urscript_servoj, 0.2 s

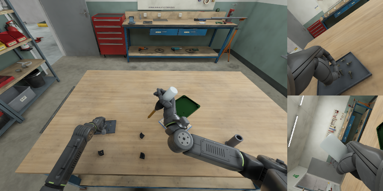R joints 32 42 -66 132 128 61 15, 483 -55 363, 57 72 39, 81 -58 -13, 0, tips 15 44 98, 17 46 104, 4 38 100, -11 43 103, -24 65 92. L joints 1 23 -8 99 18 -47 21, 525 251 31, 20 -16 -97, -98 -9 -19, 0, tips 15 -34 90, 16 -46 91, 6 -37 54, -8 -36 48, -18 -35 44. Torso joints 761. Base. Camera 136 1 675, 72 0 -69, 0 -100 0
servoj([0.5618, 0.7386, -1.1445, 2.3004, 2.2299, 1.0585, 0.2572]) # right
rq_move(255) # right
set_thumb([0.015, 0.044, 0.098]) # right
set_index([0.017, 0.046, 0.104]) # right
set_middle([0.004, 0.038, 0.100]) # right
set_ring([-0.011, 0.043, 0.103]) # right
set_little([-0.024, 0.065, 0.092]) # right
servoj([0.0145, 0.4053, -0.1413, 1.7317, 0.3094, -0.8267, 0.3589]) # left
rq_move(255) # left
set_thumb([0.015, -0.034, 0.090]) # left
set_index([0.016, -0.046, 0.091]) # left
set_middle([0.006, -0.037, 0.054]) # left
set_ring([-0.008, -0.036, 0.048]) # left
set_little([-0.018, -0.035, 0.044]) # left
set_torso([0.761])
set_base([0.000, 0.000, 0.0000])

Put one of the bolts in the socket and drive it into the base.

servoj([0.5190, 0.6846, -1.1720, 2.2030, 2.0649, 0.9039, 0.4917]) # right
set_thumb([0.023, 0.071, 0.074]) # right
set_index([0.016, 0.019, 0.088]) # right
set_middle([0.004, 0.037, 0.099]) # right
set_ring([-0.010, 0.043, 0.103]) # right
set_little([-0.023, 0.065, 0.092]) # right
servoj([-0.0909, 0.4606, -0.1223, 1.7823, 0.4931, -0.6463, 0.3197]) # left
set_thumb([0.016, -0.037, 0.088]) # left
set_index([0.016, -0.043, 0.089]) # left
set_middle([0.006, -0.037, 0.053]) # left
set_ring([-0.009, -0.036, 0.048]) # left
